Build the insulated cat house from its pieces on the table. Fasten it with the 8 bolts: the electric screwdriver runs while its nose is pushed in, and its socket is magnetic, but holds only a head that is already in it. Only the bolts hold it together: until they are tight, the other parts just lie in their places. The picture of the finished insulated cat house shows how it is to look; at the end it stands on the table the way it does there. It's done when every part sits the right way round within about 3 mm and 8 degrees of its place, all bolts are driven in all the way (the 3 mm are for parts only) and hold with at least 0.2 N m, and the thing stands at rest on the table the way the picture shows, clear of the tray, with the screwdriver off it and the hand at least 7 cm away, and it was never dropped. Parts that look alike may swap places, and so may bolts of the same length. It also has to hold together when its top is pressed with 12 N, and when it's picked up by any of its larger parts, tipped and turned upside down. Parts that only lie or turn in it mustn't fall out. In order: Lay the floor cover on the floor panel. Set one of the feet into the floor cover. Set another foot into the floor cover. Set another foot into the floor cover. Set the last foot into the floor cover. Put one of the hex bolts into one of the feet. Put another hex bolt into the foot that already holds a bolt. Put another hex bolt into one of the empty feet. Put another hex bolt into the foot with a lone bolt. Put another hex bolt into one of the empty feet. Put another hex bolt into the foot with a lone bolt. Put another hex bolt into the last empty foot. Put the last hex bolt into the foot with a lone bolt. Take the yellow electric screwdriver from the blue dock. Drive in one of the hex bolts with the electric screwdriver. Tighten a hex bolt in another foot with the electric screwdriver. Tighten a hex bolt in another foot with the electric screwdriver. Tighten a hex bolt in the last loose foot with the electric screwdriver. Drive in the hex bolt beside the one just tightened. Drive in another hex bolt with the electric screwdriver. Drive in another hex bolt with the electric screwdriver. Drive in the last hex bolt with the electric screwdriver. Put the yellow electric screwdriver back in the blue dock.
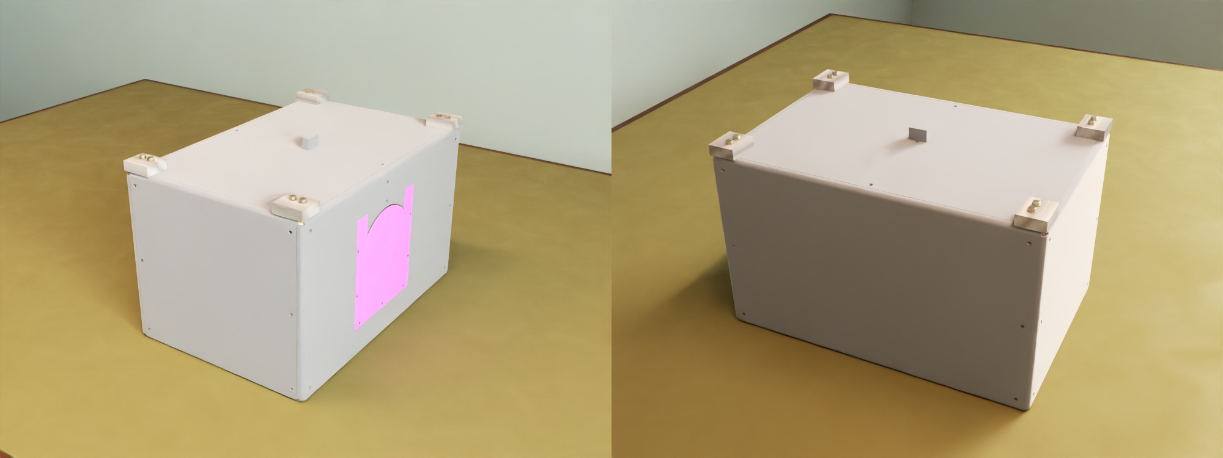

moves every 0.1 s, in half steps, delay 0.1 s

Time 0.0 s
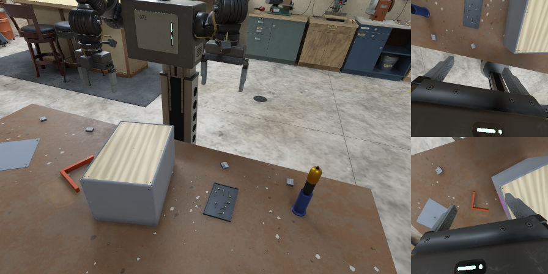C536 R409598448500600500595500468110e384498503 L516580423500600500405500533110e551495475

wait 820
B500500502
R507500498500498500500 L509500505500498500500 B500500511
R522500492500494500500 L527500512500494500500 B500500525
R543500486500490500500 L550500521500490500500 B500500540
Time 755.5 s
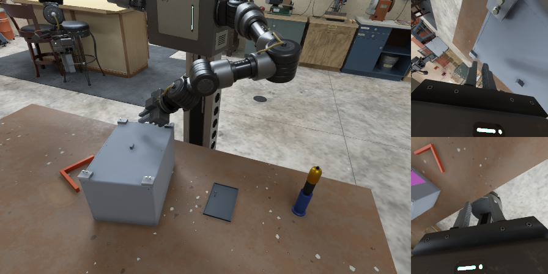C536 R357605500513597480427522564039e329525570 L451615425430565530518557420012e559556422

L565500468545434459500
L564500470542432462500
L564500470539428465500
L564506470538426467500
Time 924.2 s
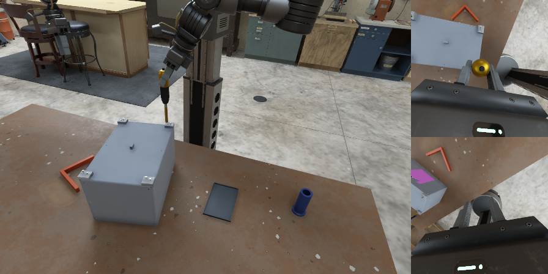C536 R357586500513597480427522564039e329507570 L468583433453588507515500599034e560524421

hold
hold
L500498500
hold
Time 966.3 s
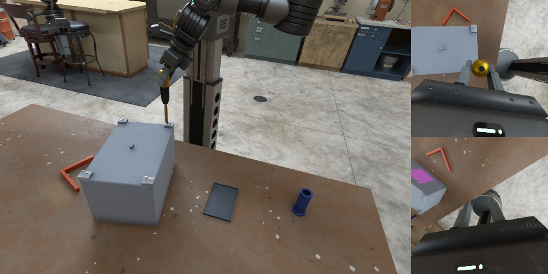C536 R358586500513597480427522564039e329508570 L468583433455588513527500596034e560525421

L498502499500478500500
hold
hold
hold
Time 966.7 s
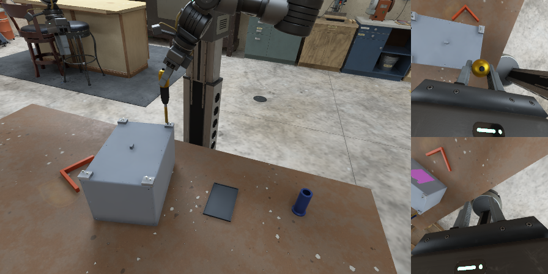C536 R357586500513597480427523564039e329508570 L468583433453588507514500599034e560526421

hold
hold
hold
hold
hold
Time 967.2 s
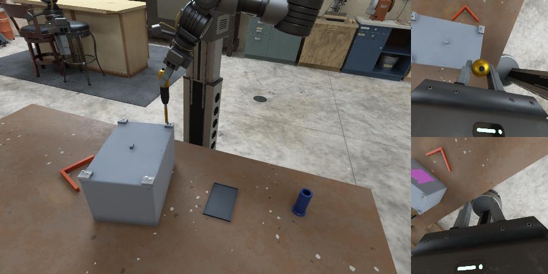C536 R357586500513597480427522564039e329508570 L468583433453588507514500599034e560526421

hold
hold
hold
hold
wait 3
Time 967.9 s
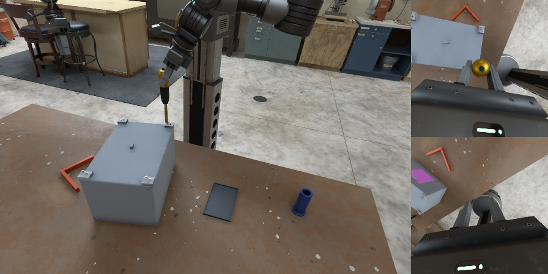C536 R357586500513597480427522564039e329508570 L468583433453588507514500599034e560526421

hold
hold
hold
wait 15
L500500500
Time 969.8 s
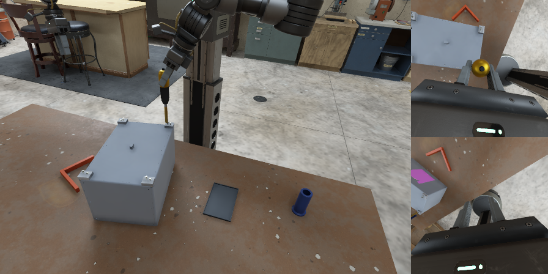C536 R357586500513597480427522564039e329508570 L468583433453588507514500599034e560526421

L500498500
L502496501
L500496503
hold
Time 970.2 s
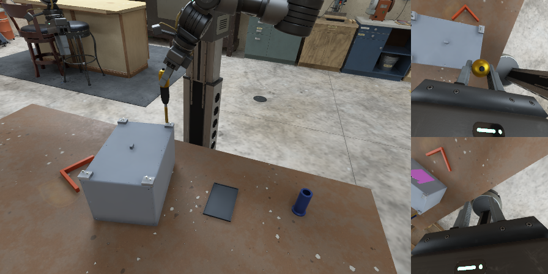C536 R357586500513597480427522564039e329508570 L468583433453588507514500599034e560525421

L500498503
hold
L502500501
hold
L500500500
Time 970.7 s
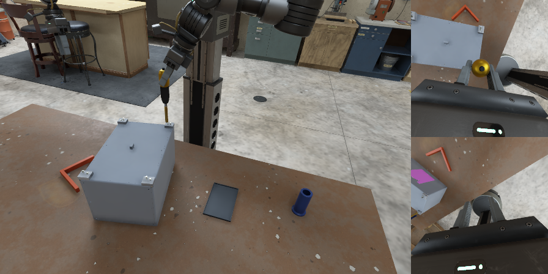C536 R357586500513597480427522564039e329508570 L468583433453588507514500599034e560526421

hold
L499502502
hold
L502498501
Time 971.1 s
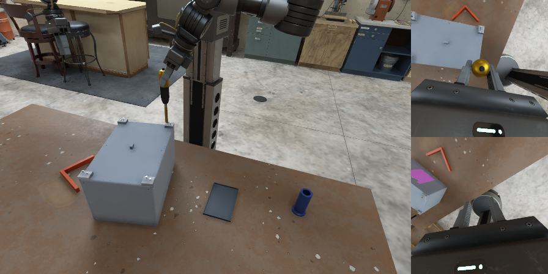C536 R357586500513597480427522564039e329508570 L468583433453588506514500599034e560526421

hold
hold
hold
hold
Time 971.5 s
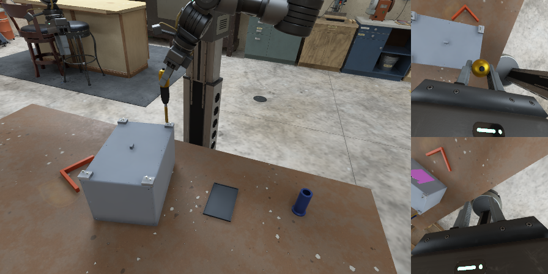C536 R357586500513597480427522564039e329508570 L468583433453588507514500599034e560526421

hold
hold
hold
hold
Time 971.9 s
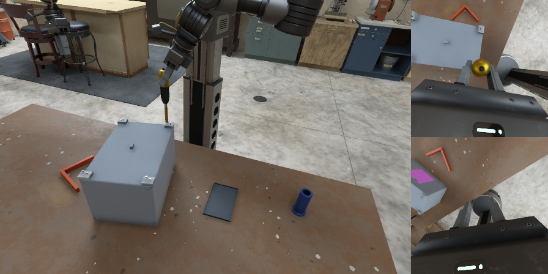C536 R357586500513597480427522564039e329508570 L468583433453588507514500599034e560526421

hold
hold
hold
hold
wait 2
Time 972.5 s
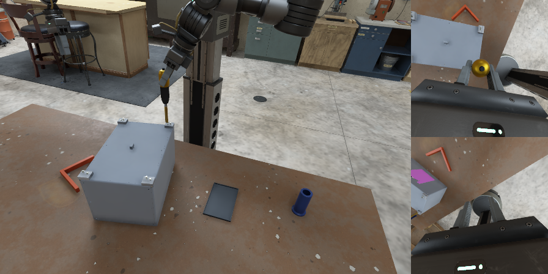C536 R357586500513597480427522564039e329508570 L468583433453588507514500599034e560526421

hold
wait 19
L500498500500504500500
L500500503500518500500
L500500503500532500500
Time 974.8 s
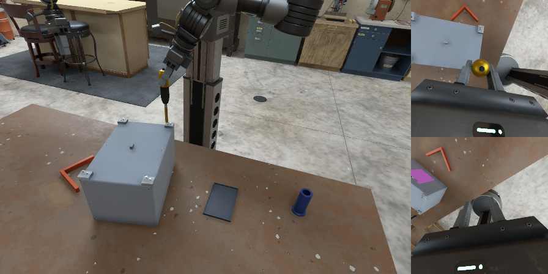C536 R357586500513597480427522564039e329508570 L468583433454588509519500598034e560526421

L502502501500538500500
L502502501500540500500
L500502503500540500500
L500502503500530500500
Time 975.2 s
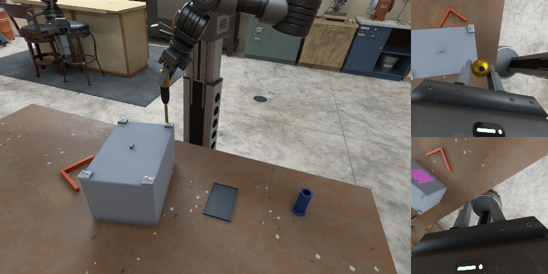C536 R357586500513597480427522564039e329508570 L468583434458588522546500589034e558525420

L500502500500500500500
L500502500500474500500
L501502498500462500500
L501502498500460500500
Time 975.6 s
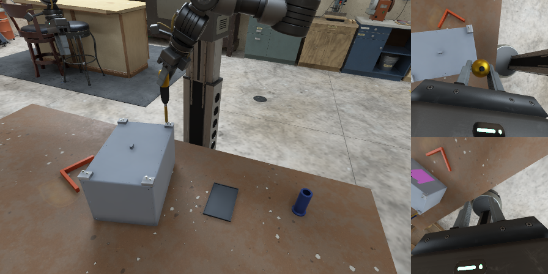C536 R357586500513597480427523564039e329508570 L468583434456588517537500593034e559526421

L501502498500460500500
L498502499500466500500
L498502499503480500500
hold
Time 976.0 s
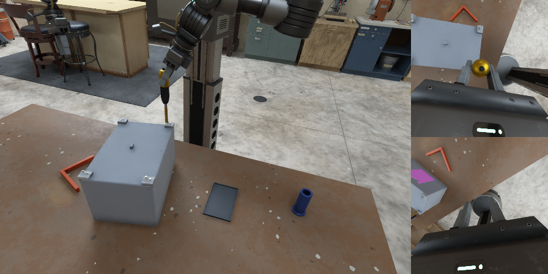C536 R357586500513597480427523564039e329508570 L468583434453588507515500599034e560527421

hold
hold
hold
hold
